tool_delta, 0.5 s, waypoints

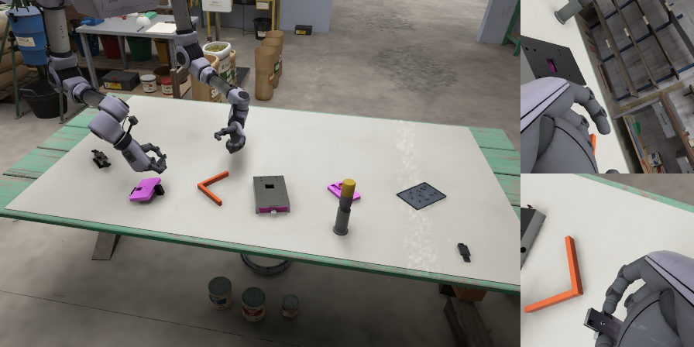R -322 711 1077, 56 51 66, 30 62 -73, 10, tips 16 29 109, 22 64 109, 5 45 63, -12 43 56, -28 40 51. L -126 694 1161, -65 -1 -76, -73 -26 63, 21, tips 15 -21 108, 23 -72 110, 5 -43 74, -11 -40 66, -27 -37 59. Base. Camera 827, 1 58 82, 100 -1 0

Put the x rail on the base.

R599504568525539455490t502509496i499493496m500500500r500500501l500500500 L500500500500500500501t500500500i500500501m500500500r500500500l500500500 B500500500
